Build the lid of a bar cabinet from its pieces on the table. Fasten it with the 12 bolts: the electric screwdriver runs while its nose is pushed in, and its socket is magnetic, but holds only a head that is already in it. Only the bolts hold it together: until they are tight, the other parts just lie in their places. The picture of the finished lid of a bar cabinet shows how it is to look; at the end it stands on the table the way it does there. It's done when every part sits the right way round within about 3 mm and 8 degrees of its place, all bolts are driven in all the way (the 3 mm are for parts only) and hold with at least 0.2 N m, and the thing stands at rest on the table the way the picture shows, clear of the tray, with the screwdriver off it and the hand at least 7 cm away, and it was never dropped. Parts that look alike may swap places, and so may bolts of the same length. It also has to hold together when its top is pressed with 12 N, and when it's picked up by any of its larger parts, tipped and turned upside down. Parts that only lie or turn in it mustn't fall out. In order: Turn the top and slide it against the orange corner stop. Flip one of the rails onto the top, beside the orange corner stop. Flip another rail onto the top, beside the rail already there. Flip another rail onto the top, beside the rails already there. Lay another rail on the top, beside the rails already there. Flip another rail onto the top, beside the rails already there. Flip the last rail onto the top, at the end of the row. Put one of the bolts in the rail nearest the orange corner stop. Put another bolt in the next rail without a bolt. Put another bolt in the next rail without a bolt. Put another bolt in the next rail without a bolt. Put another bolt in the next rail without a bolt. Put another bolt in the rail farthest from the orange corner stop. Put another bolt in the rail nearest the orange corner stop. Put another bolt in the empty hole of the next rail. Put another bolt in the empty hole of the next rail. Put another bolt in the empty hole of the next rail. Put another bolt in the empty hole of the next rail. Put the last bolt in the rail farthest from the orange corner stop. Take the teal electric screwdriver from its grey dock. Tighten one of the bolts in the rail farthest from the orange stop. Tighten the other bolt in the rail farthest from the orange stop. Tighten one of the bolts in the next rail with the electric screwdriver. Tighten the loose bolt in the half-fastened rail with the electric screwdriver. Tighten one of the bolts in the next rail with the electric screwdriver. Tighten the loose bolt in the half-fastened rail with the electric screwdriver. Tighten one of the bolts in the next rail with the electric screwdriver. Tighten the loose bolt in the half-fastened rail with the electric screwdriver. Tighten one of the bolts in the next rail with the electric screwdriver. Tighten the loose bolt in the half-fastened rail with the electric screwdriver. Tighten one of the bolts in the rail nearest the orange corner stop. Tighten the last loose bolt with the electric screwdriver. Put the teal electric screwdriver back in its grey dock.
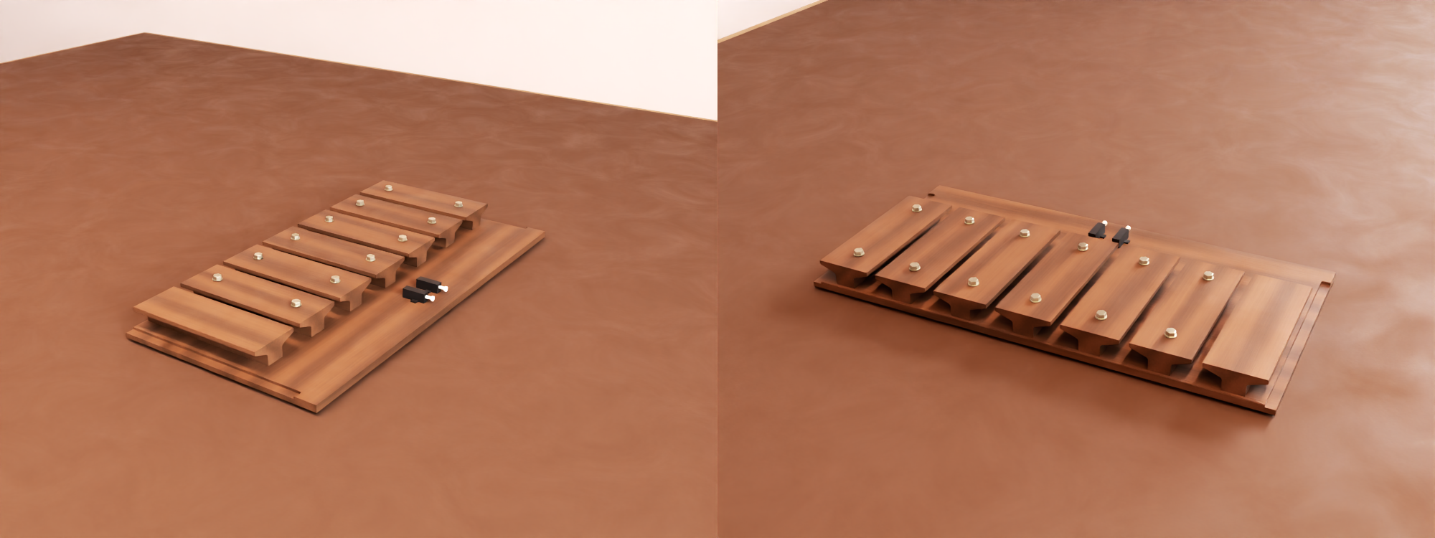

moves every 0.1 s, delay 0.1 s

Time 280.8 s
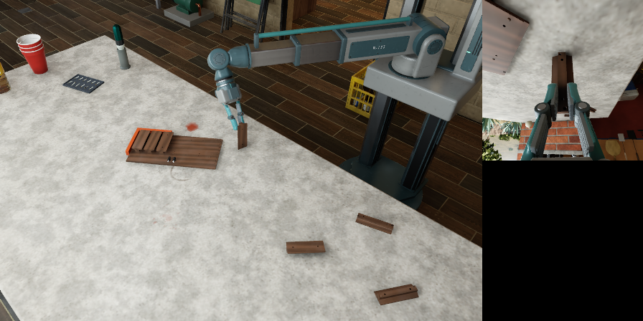C543 R497711525528582451587501550013e507665557

R500502500
hold
R500502500
R500500500
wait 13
R500500500500500500539
hold
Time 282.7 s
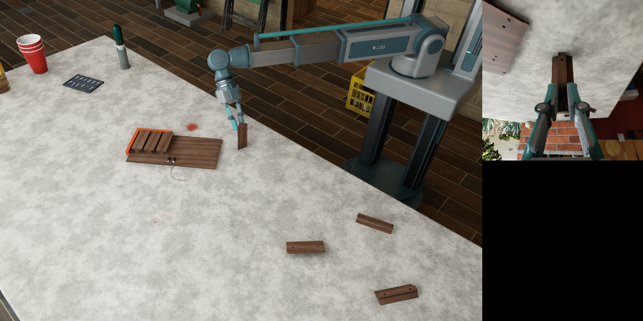C543 R498712525528582451587501550013e507665558

hold
hold
hold
hold
hold
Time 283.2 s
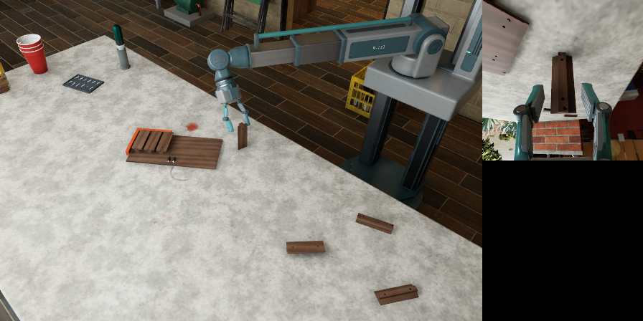C543 R498712525528582450587501550052e507665558

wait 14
R500500500501500500500
R500500499504500502500
R501499498507500504500
R502498497512500508500
R502498497516500510500
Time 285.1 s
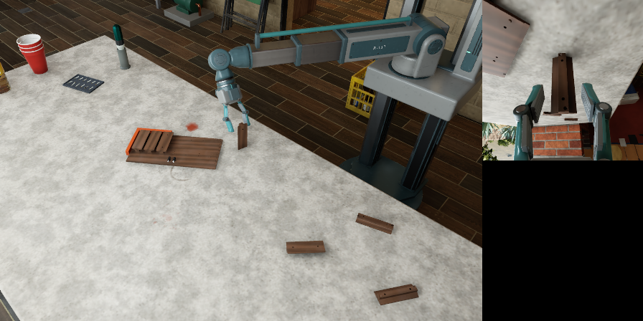C543 R498712524526585455587501550052e507664556

R502498497519500512500
R502498497521500512500
R502498497521500512500
R502499496521500512500
R502499496521500513500
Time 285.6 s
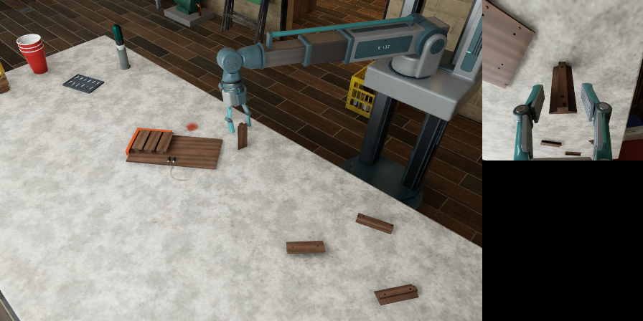C543 R499711523510598481586501550052e516657543

R502499496521500513500
R502499496520500513500
R502499496520500512500
R502500496520500512500
R502500496521500512500
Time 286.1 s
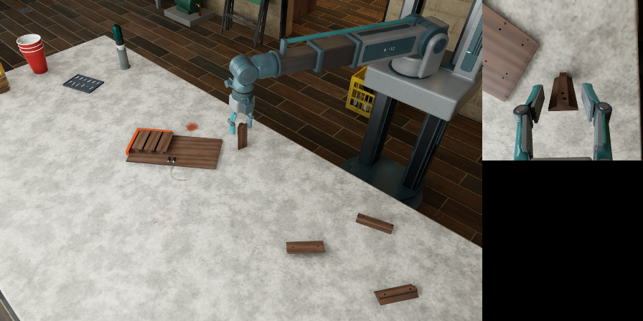C543 R500710521493599510586501551052e526655528

R502501496521500512500
R502502496521500513500
R503503496520500513500
R503503497520500513500
R503502497521500512500
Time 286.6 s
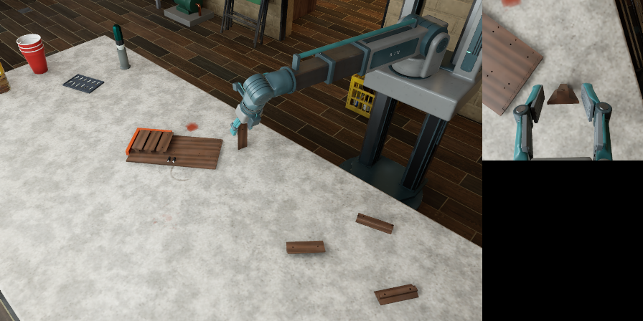C543 R501711519475589539586501551052e535660512

R502502497521500512500
R502503496521500512500
R502503496520500512500
R502504496520500512500
R502504496520500512500
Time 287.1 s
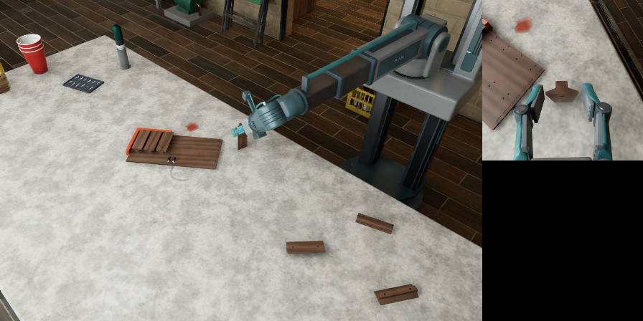C543 R502712518462568563586501551052e543671499

R502504497521500513500
R502504497521500513500
R501504498521500513500
R501505498520500512500
R501505498520500512500
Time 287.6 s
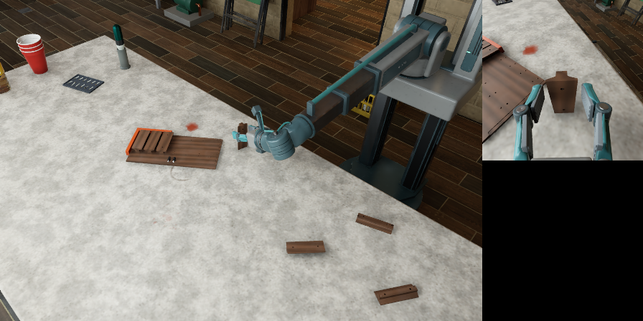C543 R502714517452538579585501552052e548687489

R501505497519500511500
R502505497516500509500
R501504499511500507500
R501502500506500504500
hold
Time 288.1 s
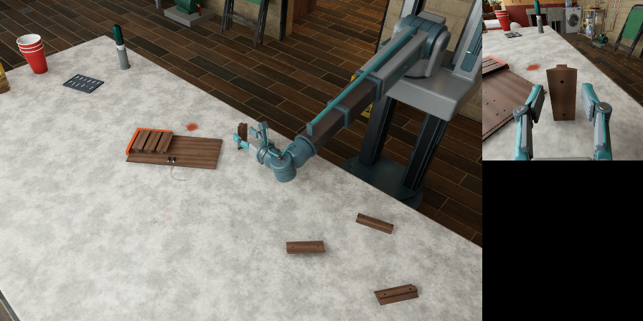C543 R503716516448512585585501552052e550702484

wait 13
R500500500500500500473
hold
hold
hold
hold
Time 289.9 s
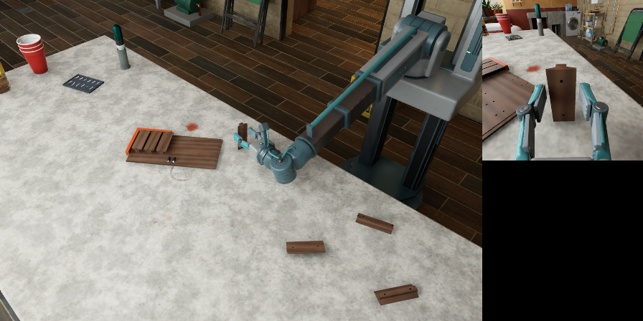C543 R503716516448511585585501552039e550704484

hold
hold
hold
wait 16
R499494501
R497488501498500500500
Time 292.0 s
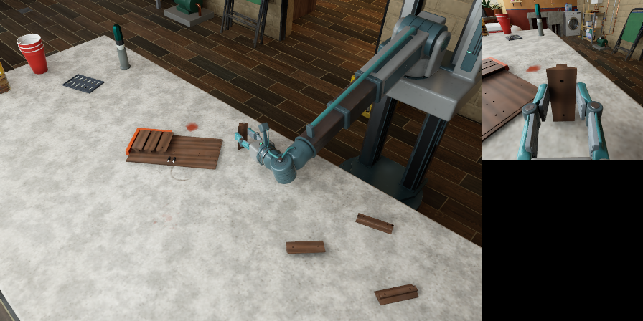C543 R503716516448511585585501552036e550704484

R491485502493500500500
R484487503486500500500
R476490504481500500500
R472493504478500500500
R470496504477500499500
